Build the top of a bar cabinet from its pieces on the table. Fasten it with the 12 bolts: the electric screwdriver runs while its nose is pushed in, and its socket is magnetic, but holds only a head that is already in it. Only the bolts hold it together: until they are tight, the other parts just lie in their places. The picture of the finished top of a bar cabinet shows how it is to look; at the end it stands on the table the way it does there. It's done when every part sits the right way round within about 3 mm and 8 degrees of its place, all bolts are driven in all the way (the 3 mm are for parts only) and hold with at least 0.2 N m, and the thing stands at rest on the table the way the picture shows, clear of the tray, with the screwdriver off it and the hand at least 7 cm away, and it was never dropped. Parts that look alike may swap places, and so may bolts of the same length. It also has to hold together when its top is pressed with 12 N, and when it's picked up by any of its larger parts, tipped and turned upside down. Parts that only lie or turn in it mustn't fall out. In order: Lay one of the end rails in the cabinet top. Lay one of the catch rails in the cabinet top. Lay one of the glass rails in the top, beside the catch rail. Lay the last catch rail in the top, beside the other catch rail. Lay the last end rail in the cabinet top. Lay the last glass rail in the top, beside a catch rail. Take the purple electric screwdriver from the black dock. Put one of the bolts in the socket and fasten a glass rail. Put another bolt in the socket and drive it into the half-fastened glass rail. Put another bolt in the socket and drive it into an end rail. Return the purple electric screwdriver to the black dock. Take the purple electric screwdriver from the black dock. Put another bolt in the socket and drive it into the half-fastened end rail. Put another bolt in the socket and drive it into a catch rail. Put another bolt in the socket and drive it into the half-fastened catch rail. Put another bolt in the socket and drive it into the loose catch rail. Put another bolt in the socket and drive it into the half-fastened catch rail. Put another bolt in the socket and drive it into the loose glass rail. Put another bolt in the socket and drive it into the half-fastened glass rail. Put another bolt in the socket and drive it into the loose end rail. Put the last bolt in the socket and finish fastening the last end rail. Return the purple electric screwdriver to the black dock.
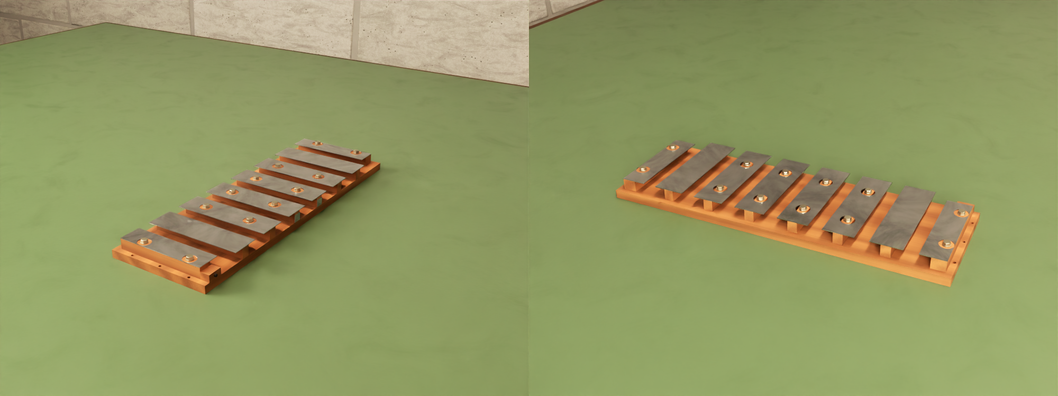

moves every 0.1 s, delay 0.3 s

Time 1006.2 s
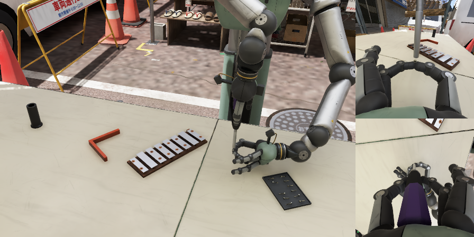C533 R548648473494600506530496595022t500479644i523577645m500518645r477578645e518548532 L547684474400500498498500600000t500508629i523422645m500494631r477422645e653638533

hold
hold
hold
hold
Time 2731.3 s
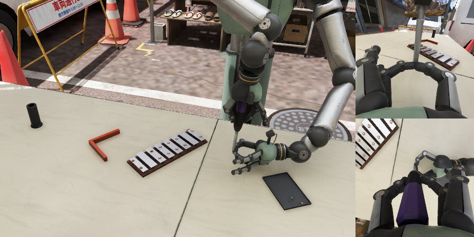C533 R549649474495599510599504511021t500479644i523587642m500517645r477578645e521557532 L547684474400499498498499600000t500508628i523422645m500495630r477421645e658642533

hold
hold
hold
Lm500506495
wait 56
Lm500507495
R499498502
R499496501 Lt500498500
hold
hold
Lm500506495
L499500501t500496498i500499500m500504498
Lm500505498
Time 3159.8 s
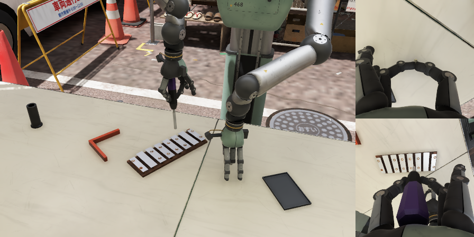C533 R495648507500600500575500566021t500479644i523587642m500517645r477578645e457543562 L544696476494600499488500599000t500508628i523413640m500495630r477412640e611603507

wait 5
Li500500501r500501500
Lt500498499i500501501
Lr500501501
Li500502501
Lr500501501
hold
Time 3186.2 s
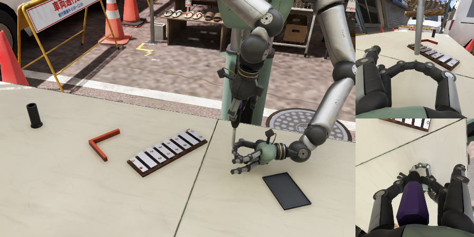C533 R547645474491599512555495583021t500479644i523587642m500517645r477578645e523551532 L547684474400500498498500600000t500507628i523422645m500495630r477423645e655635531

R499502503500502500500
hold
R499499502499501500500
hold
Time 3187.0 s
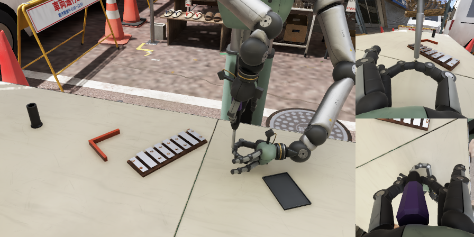C533 R547647474492599512558495582021t500479644i523587642m500517645r477578645e523552531 L547684474400500498498500600000t500507628i523422645m500495630r477423645e655635531

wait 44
R499499503
R499500502
R499502502
R500503502
R500502502
hold
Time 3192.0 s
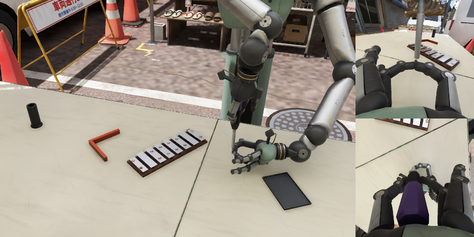C533 R547647474492599512558495582021t500479644i523587642m500517645r477578645e522553531 L547684474400500498498500600000t500507628i523422645m500495630r477423645e655635531

Li500498499r500498499
Li500496498r500496498
Li500495498r500495498
R499499502 Li500495498r500495498
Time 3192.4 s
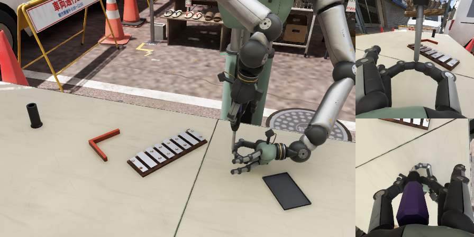C533 R547649474491599512558495582021t500479644i523587642m500517645r477578645e523553531 L547684474400500498498500600000t500507628i523422645m500495630r477422645e655635531

hold
Lr500498499
Li500499499
hold
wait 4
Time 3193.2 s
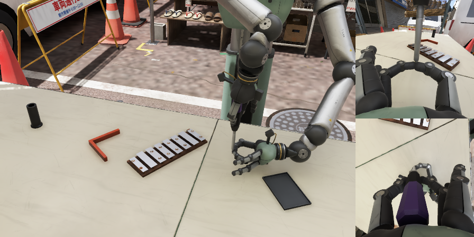C533 R547649474491599512558495582021t500479644i523587642m500517645r477578645e523553531 L547684474400500498498500600000t500507628i523415641m500495630r477416642e655635531

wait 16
R500498503
R500497503
hold
Li500501501
R499498502 Li500503502r500503501
Li500505503r500504502
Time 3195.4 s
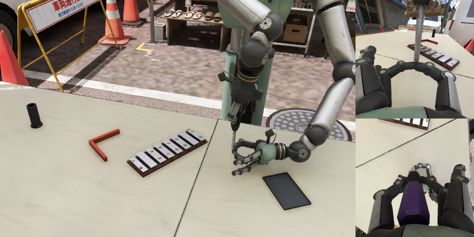C533 R547648474491599512558495582021t500479644i523587642m500517645r477578645e523553531 L547683474400499499499500600000t500507628i523415641m500495630r477416642e655635531

Li500505502r500505502
Li500504502
Lr500503501
hold
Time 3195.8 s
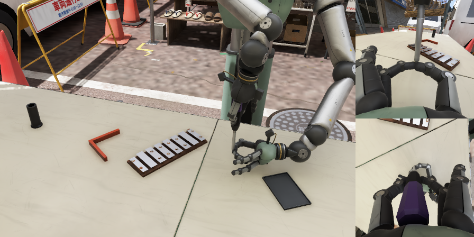C533 R547648474492599512558495582021t500479644i523587642m500517645r477578645e523553531 L547683474400500498498500600000t500507628i523418643m500495630r477418643e655635531

Li500501500r500501501
hold
R499497502
R499496502
R499495502
R500495503
R500494503
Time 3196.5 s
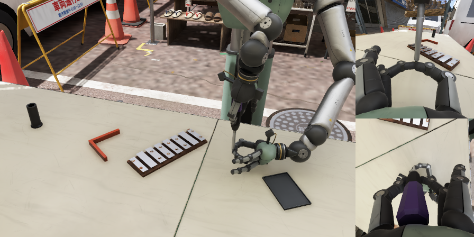C533 R547648474491599512558495582021t500479644i523587642m500517645r477578645e523553531 L547684474400500498498500600000t500507628i523422645m500495630r477422645e655635531

R499495502
R498496502
hold
hold
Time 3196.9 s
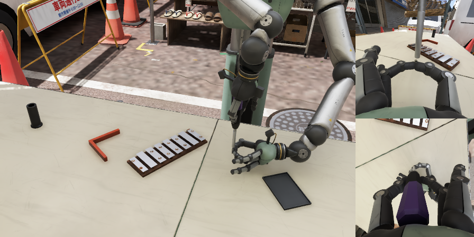C533 R547646474492599512558495582021t500479644i523587642m500517645r477578645e522552531 L547684474400500498498500600000t500507628i523422645m500495630r477422645e655635531

hold
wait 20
Rm500467481
hold
hold
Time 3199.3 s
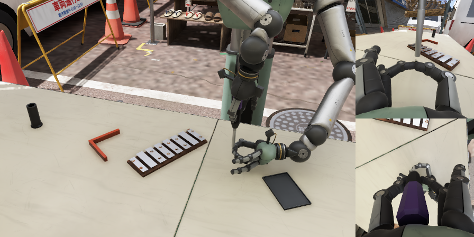C533 R547646474492599512558495582021t500479644i523587642m500517645r477578645e522552531 L547684474400500498498500600000t500507628i523422645m500495630r477422645e655635531

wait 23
R500499502500499500500
R500499502500498500500
R500500502500497500500
R499500501500495500500
R499501501500494500500
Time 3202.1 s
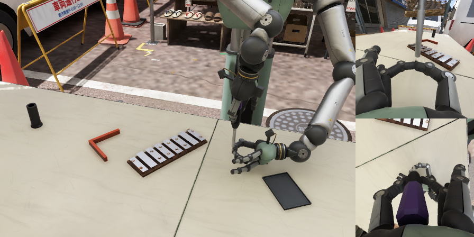C533 R547646474491599512556495582021t500479644i523587642m500517645r477578645e523552531 L547684474400500498498500600000t500507628i523422645m500495630r477422645e655635531

R499500501500495500500
R499499501500497500500
hold
hold
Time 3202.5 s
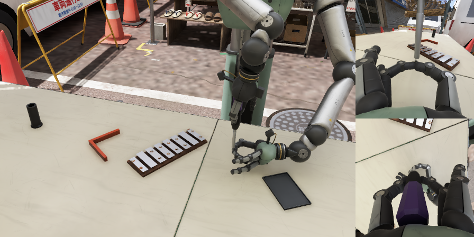C533 R547647474490599511550495587021t500479644i523587642m500517645r477578645e524552531 L547684474400500498498500600000t500507628i523422645m500495630r477422645e655635531

hold
hold
hold
hold
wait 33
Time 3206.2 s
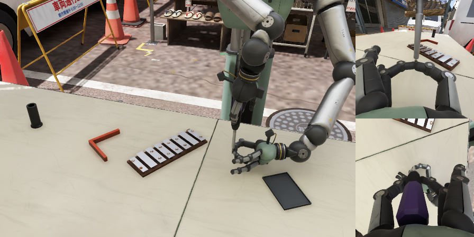C533 R547647473490599511549495587021t500479644i523587642m500517645r477578645e524552531 L547684474400500498498500600000t500507628i523422645m500495630r477422645e655635531

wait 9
R499499503
R499500503500499500500
R500502502
R500503502
R499502502
Li500499500r500499500
Li500497499r500496498
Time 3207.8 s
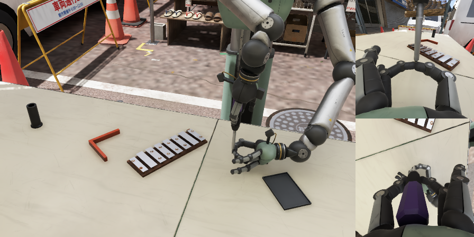C533 R547649474490599511548495587021t500479644i523587642m500517645r477578645e524553531 L547684474400500498498500600000t500507628i523422645m500495630r477422645e655635531

Li500495498r500495498
Lr500495498
Li500496498r500497498
Rm500467482 Lr500498499
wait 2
